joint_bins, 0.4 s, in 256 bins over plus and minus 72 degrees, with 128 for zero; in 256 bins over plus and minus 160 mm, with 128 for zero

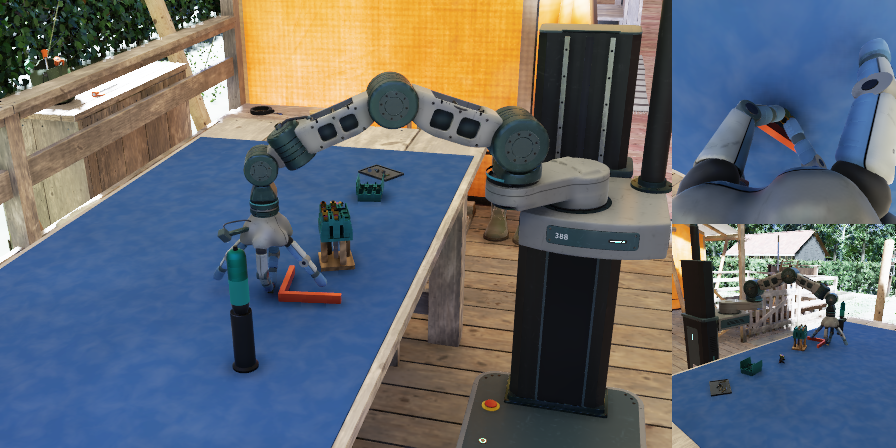R joints 47 22 62 60 0 58 103, 346 -601 28, 0 0 -100, -99 -12 0, 5, tips 0 -12 157, 114 0 146, 0 13 157, -113 0 147. Torso joints 570. Base. Camera 1767 14 823, -87 -28 -40, -30 95 -3

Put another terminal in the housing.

128 128 123 129 128 132 128 0 128 128 128 128 128 128 128 128 128 128 128 128 128 128 128 128
